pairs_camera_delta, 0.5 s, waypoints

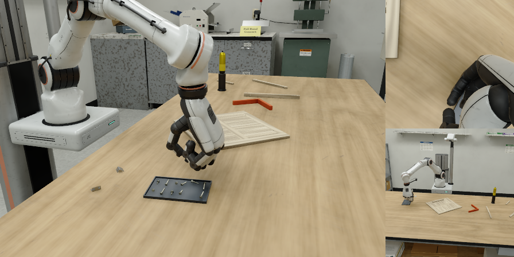R -29 79 830, -53 68 51, 81 58 8, 0, tips 24 52 155, 26 81 157, 8 61 105, -14 57 93, -30 55 84. Base. Camera 1167, -1 -94 -34

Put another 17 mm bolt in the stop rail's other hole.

position x=-3 y=+33 z=-74 rotation rx=+3.9 ry=+8.2 rz=-17.8 thumb thumb_x=+0 thumb_y=+1 thumb_z=+0 index index_x=-1 index_y=-1 index_z=+0 middle middle_x=+0 middle_y=+0 middle_z=+0 ring ring_x=+0 ring_y=+0 ring_z=+0 little little_x=+0 little_y=+0 little_z=+0 | base forward=+0 left=+0 turn_left=+0.0
